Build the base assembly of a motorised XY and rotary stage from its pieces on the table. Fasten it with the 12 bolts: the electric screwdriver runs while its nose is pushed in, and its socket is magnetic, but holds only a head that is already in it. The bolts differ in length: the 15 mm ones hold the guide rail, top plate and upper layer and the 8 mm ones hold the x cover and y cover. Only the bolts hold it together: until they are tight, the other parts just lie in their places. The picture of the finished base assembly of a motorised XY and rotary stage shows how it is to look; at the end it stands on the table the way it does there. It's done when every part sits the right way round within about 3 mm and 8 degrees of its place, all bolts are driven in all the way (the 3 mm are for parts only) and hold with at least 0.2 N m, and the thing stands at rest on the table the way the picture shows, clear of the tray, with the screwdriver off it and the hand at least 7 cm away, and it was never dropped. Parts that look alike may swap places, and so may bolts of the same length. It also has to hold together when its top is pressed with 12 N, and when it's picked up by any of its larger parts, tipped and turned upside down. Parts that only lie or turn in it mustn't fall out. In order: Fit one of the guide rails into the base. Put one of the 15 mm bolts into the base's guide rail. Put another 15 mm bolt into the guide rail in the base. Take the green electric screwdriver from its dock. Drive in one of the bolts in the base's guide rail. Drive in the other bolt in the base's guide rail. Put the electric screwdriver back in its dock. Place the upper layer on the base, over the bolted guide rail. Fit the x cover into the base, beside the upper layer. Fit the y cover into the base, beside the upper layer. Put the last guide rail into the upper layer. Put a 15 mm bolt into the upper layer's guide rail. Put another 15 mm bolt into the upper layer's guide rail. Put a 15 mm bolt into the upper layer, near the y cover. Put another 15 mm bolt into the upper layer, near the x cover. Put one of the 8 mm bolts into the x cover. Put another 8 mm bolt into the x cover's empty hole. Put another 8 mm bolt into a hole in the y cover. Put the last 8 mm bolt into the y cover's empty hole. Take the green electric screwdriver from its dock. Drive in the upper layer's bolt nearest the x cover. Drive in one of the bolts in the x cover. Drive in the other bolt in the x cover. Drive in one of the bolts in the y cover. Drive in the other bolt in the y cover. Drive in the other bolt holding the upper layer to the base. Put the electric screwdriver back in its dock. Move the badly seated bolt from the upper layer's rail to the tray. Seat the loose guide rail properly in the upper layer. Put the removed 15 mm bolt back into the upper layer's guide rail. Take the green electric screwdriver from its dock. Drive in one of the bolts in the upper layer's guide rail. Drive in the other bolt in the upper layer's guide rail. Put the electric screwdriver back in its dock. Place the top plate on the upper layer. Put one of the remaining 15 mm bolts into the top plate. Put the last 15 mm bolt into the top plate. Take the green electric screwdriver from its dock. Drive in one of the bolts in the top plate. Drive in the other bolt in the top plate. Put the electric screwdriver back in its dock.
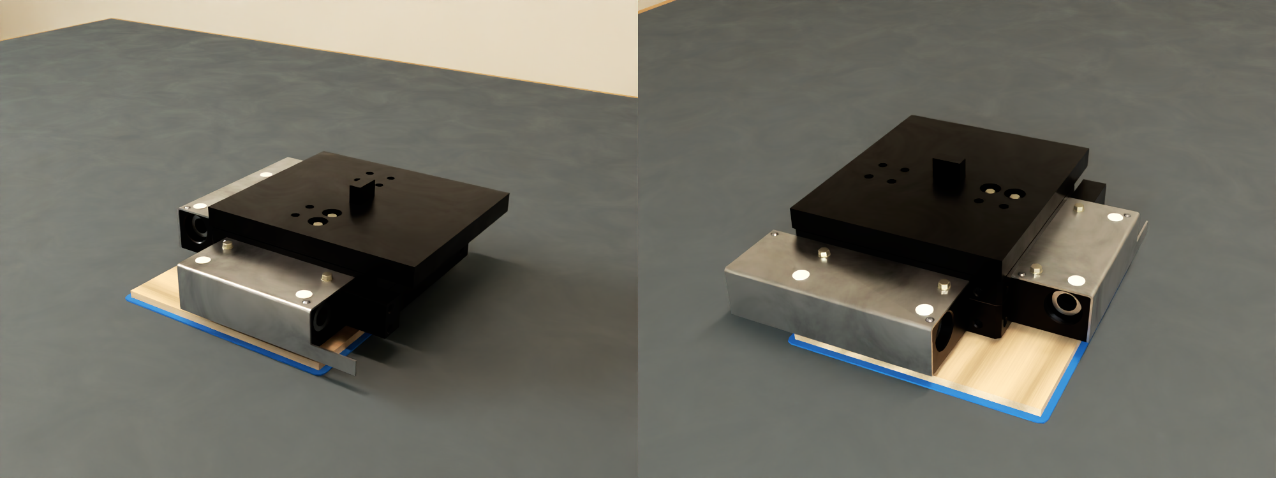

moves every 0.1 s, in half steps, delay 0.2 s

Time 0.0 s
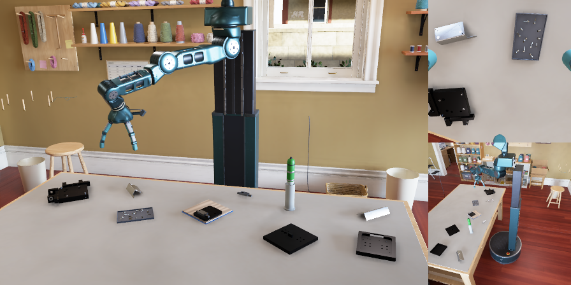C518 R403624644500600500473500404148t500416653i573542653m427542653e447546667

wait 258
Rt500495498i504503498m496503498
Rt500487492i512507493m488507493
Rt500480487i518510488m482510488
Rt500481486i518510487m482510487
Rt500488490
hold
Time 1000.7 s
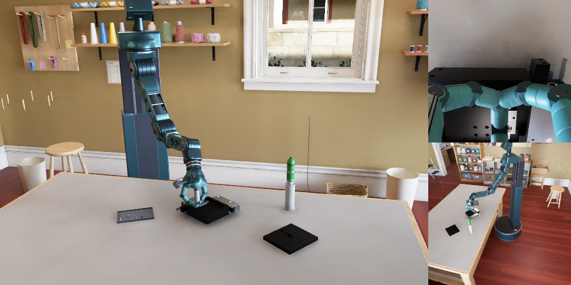C518 R477684616498600498478501598000t500492636i506504636m492505636e441625692

R500502500
R500506500
Rm501499500
Rm500499500
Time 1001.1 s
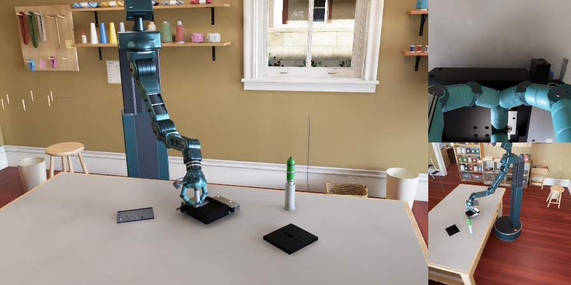C518 R477685616498600498478501598000t500492636i506504636m491505636e441625692

hold
Rm501499499
hold
hold
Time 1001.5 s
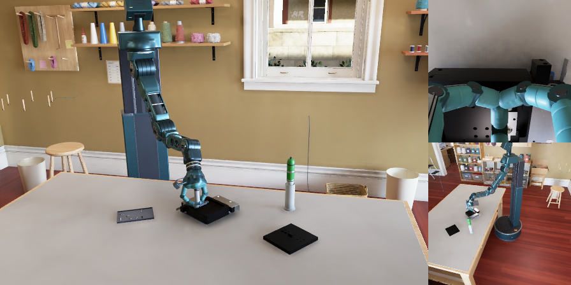C518 R477685616498600498478501598000t500492635i506503635m492505636e441625692

hold
hold
R500500500
R500496500
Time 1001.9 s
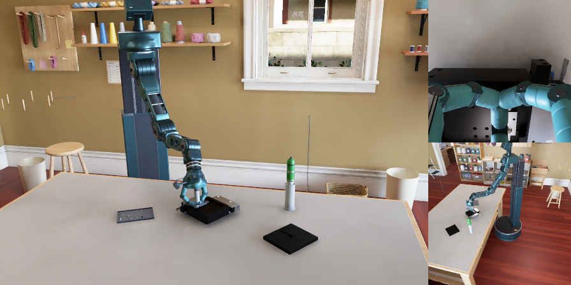C518 R477685616498600498478501598000t500492635i506503635m492505636e441625692

R501492498
R501490498
R501490498
hold
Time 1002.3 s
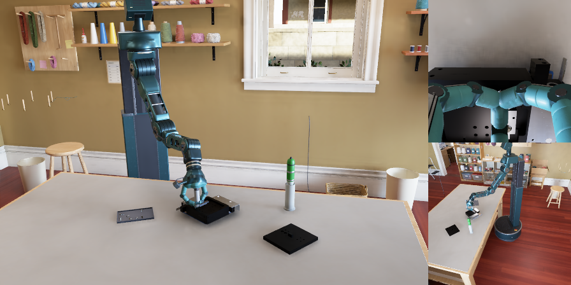C518 R477684616498600498478501598000t500492635i506503635m492505636e441625692

hold
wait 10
R500502500
R498506499
R498508499
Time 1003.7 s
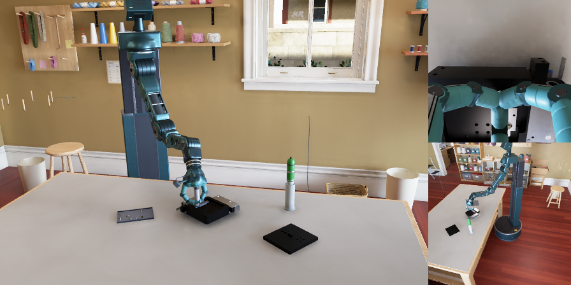C518 R477683616498600498478501598000t500492635i506503635m492505636e441625692

hold
hold
hold
hold
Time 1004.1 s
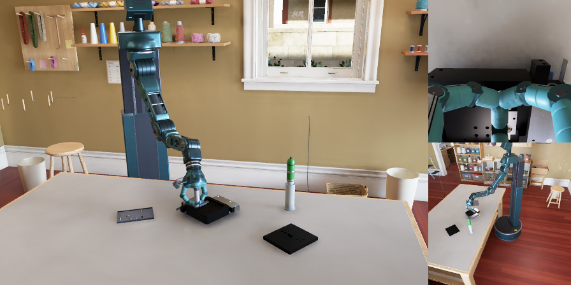C518 R476684616498600498478501598000t500492635i506503635m492505636e441625691

hold
R500502500
R500504500
R500506500
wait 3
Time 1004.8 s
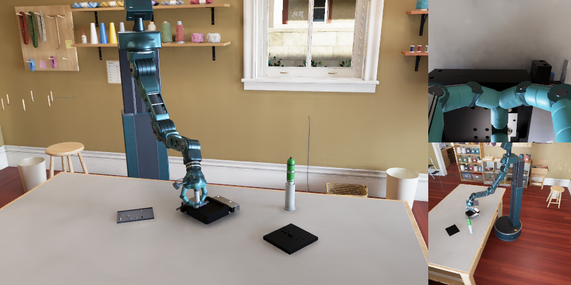C518 R476685616498600498478501598000t500492635i506503635m492505636e441625691

hold
hold
hold
R499502502
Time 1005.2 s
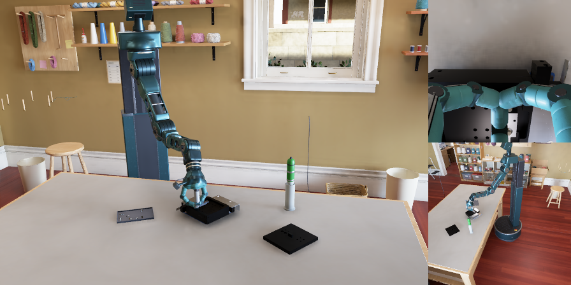C518 R476685616498600498478501598000t500492635i506503635m492505636e441625691

hold
R500502500
hold
hold
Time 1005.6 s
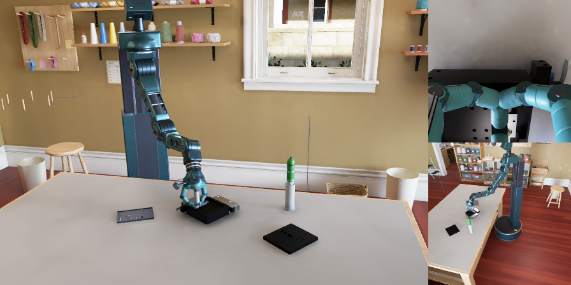C518 R476686616498600498478501598000t500492635i506503635m492505636e441625692

hold
hold
hold
hold
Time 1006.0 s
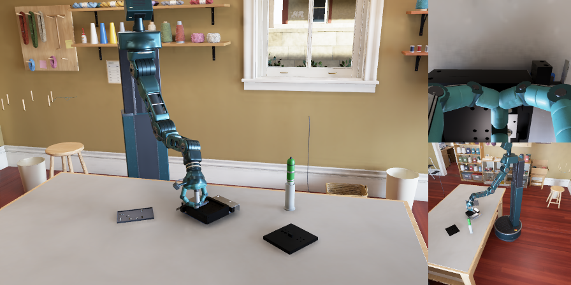C518 R476686616498600498478501598000t500492635i506503635m492505636e441625692

hold
R501500503
hold
Rt500500501
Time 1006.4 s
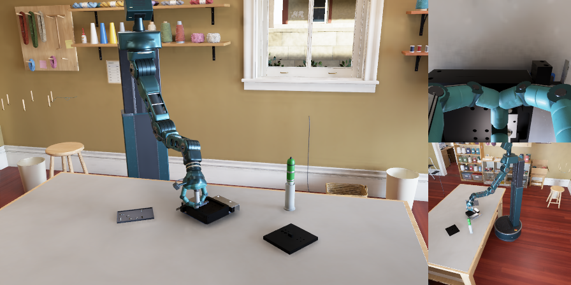C518 R476686616498600498478501598000t500492635i506503635m492505636e441625692

R500500500t500499500i501501500m500500501
Rt500497501i503502501m499501501
Rt500497501i504502501
hold
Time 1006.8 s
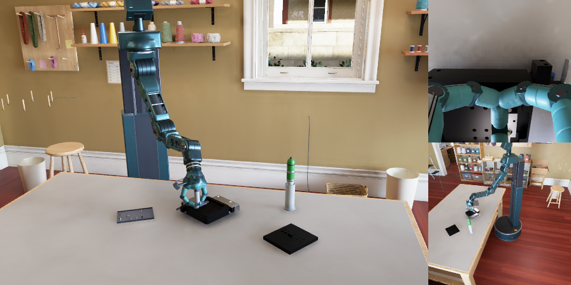C518 R477686616498600498478501598000t500491636i506504635m492505636e441625692

Rt500499500
hold
hold
hold
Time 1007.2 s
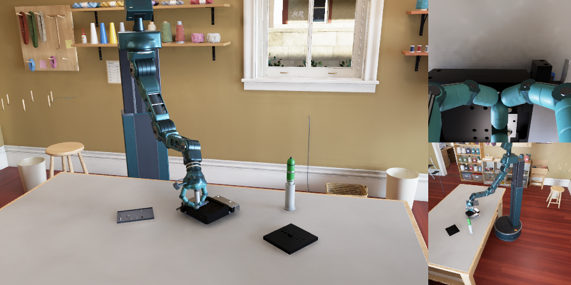C518 R477686616498600498478501598005t500489637i510506636m491505637e441625692

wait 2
R499500502
hold
R500500500
Rt500498500i502501500m497502500
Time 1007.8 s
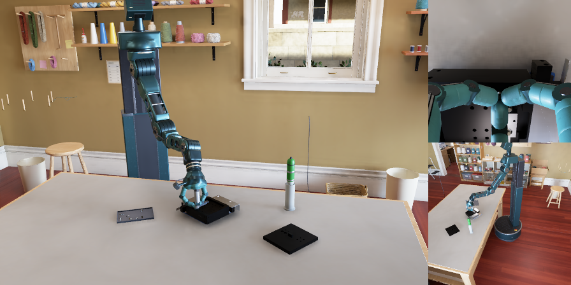C518 R477686616498600498478501598005t500489636i510506636m491505637e441625692

hold
R500498500t500498500i502501500
R500496500
R500492500t500497500i502501500m498501500
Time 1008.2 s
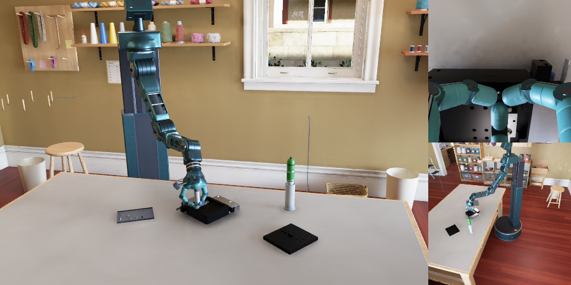C518 R477686616498600498478501598009t500487636i511506636m489506636e441625692

R500488500
R500486500t500496500i504502500m496502500
R500486500
R500490500
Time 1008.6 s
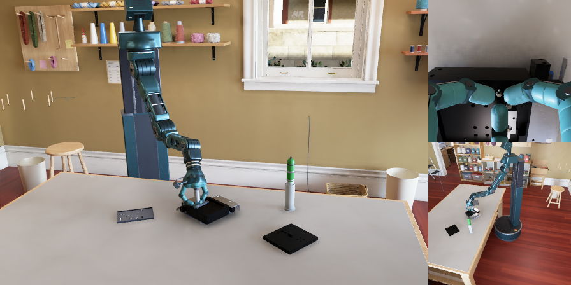C518 R477684616498600498478501598013t500485636i513507636m487508637e441625692

hold
hold
hold
hold
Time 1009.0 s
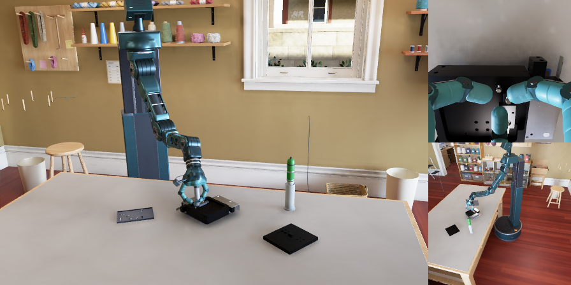C518 R477682616498600498478501598020t500482636i516509636m484509637e441625692

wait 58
R494494500500502500500
R480484502500504500500
R457484503500510500500
R427496504500518500500
R404508504500522500500
R391512504501524498500
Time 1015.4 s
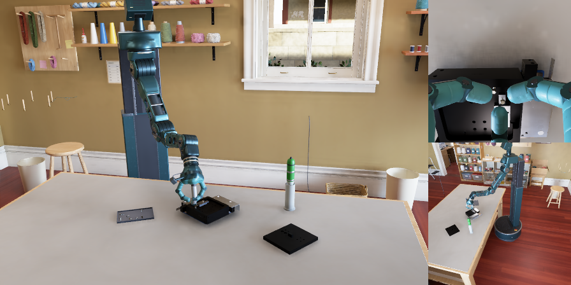C518 R473680616498600498481501598020t500482636i516509636m484509637e439627693

R388512501503526499500
R388512501502526501500
R388512501500526500500
R389514506500526500500
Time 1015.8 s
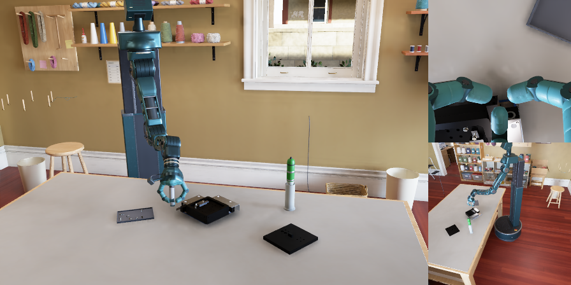C518 R452682617499600499498501600020t500482636i516509636m484509637e429632697

R387512505500526500500
R387512503502526501500
R392514503502524501500
R402516504500522500500
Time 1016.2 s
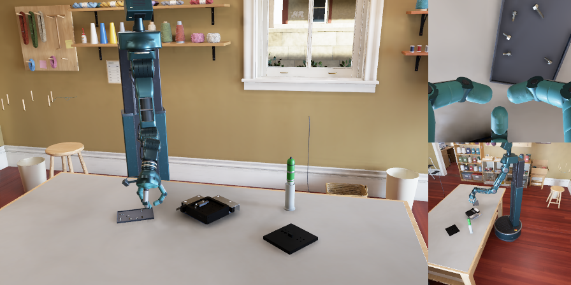C518 R429684618500600499517501599020t500482636i516509636m484509637e420636700

R423522502500518500500
R455532502
R481530500499504502500
R496518501
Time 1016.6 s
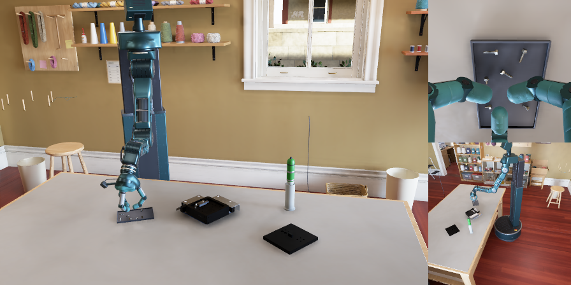C518 R409688618501600500532500595020t500482636i516509636m484509637e413637701

hold
hold
R502500501
hold
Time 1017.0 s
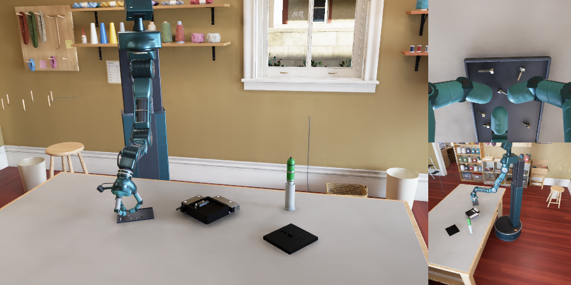C518 R406692618500600500534500594020t500482636i516509636m484509637e412637701

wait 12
Rt500502500i499499500m502499500
R500504500t500501500m501499500
R500508500t500503499i497498498m503498498
R500512500i497498498m503498498
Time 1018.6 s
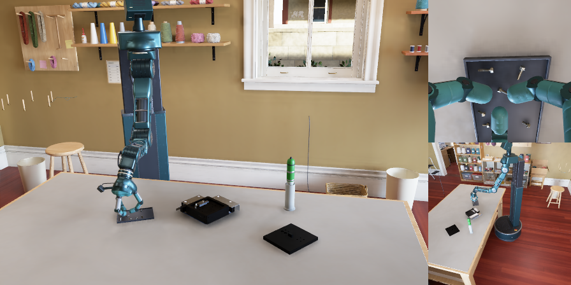C518 R406692618500600500534501594019t500482636i516509636m484509637e413637701

R500516500
R499516502t500502499
R501514503i499499500
R500508500m501499500
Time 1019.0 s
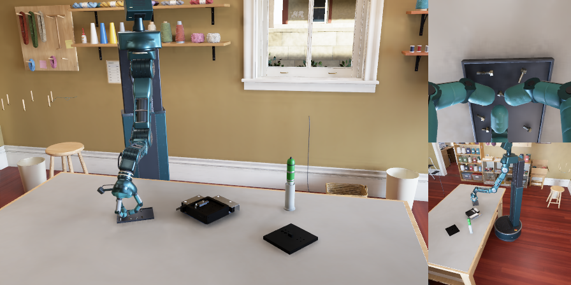C518 R406694618500600500534501594013t500485636i513507635m487507635e413637701

Ri499499500
R500500500t500501500
hold
Ri499499500m501499500
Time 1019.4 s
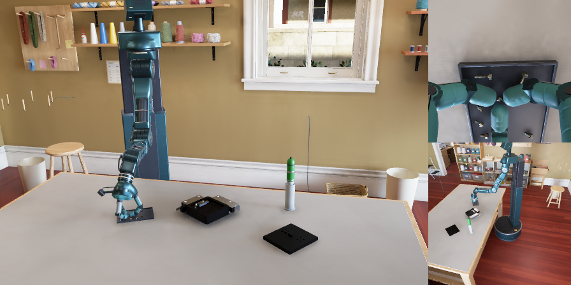C518 R406696619500600499534501594009t500487635i511507635m489507635e413637702

Rt500501500
hold
Rt500501500
Ri499499500m501499500
Rt500501500
hold
hold
Rt500501500
Ri499499500m501499500
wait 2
Rt500501501
Rt500501500
Ri499499500m501499500
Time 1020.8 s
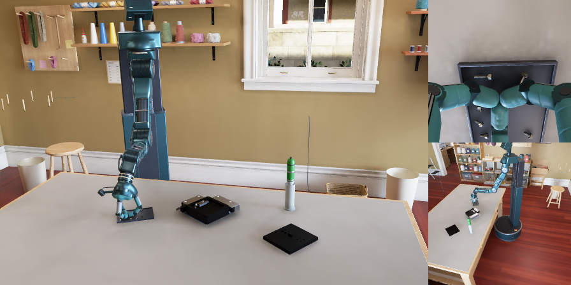C518 R406696619500600500534501594003t500490635i509505635m491505635e413637702

Rt500501500
hold
hold
Rt500501500
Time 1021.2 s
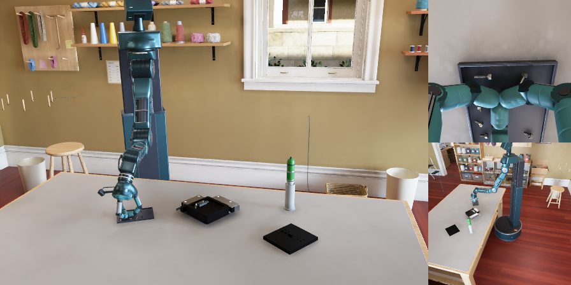C518 R406696619500600500534501594002t500491635i508505635m492505635e413637702

Ri498499499m501499499
R503500503
R507500504
R510500508m502499499
R510500508t500502499
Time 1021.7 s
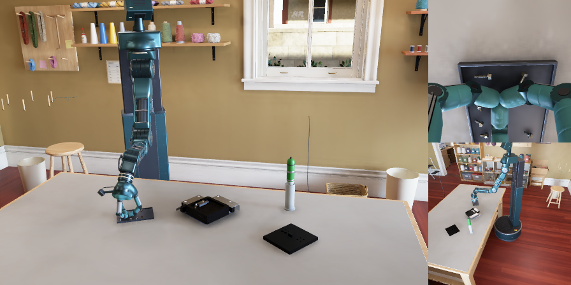C518 R406696619500600499534501594001t500491636i508505635m492505635e413637702

hold
Rt500501499
Ri499500500m501500500
Rt500499500i501500500m499500500
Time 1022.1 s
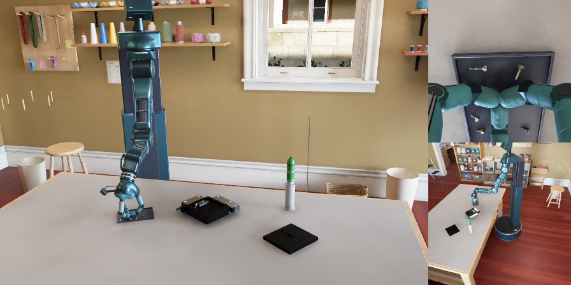C518 R408696620500600499534501594001t500491636i508505635m492505635e413638703

Rt500498500
Rt500497500i502501500m498501500
Rt500496500i503502500m497502500
hold
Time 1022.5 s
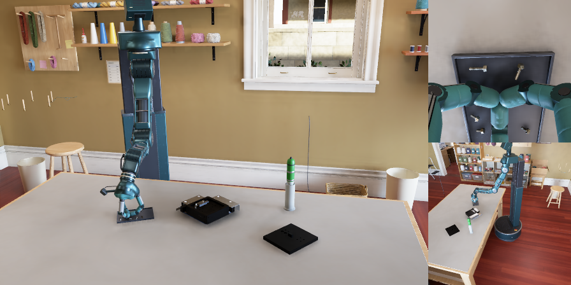C518 R408696620500600500534500594002t500490635i508505635m492505635e413638703

Rm498501501
Rt500499501i502501501m498501501
R500496500t500499501
R500492500t500498501i502501501m498501501
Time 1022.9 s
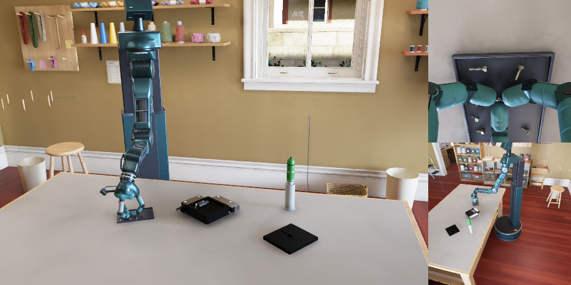C518 R408696620500600500534501594009t500486636i511506635m489506636e413638703

R500484500t500493500i507504500m493504500
R501478503t500492500i507504500m493504500
R502482501
R502492501
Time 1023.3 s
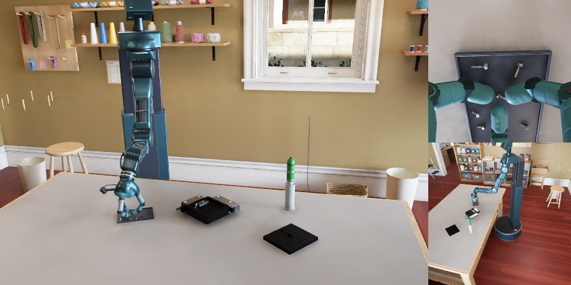C518 R408694620500600499534501594019t500482636i515509636m485509636e413638703

hold
hold
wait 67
R496496501500502500500
R486486504502508501500
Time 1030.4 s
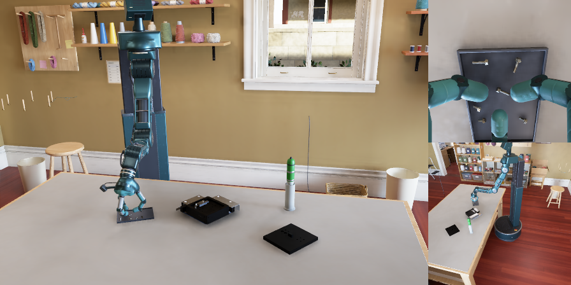C518 R408692620500600500534501594028t500477636i519511636m481511636e413638703

R472478508504514499500t500501500
R454476512504524499500
R440480516506530502500t500502500i499500500m501500500
R433482518508536502500t500503498i497498498m503498498
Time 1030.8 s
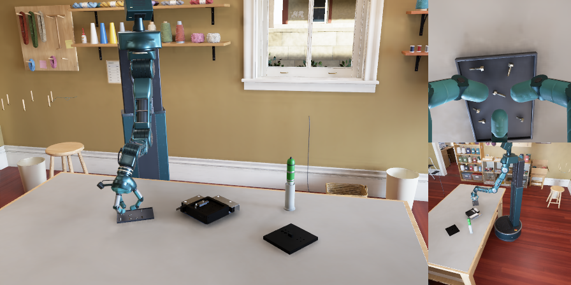C518 R405689621500600501540499592027t500478636i519511636m481511636e413637703

R429480519508538502500t500505498i494497497m506496497
R429480519508538501500t500506497i492496496m508495496
R429480519508536501500t500504499i495497498m505497498
R429480519510536503500t500497502i503502503m497502503
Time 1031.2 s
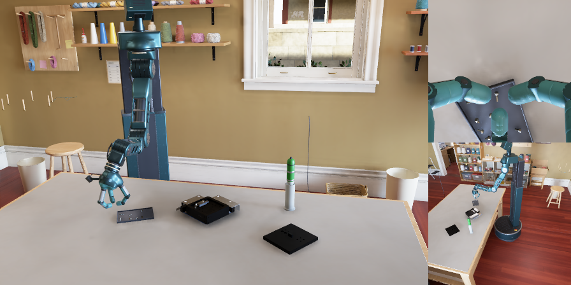C518 R391685625500600506562496578019t500482635i515509634m485509634e409637701

R428482521510536503500
R429480519508538502500
R427480518508538502500t500499501i501501501m499501501
R429480519508536502500
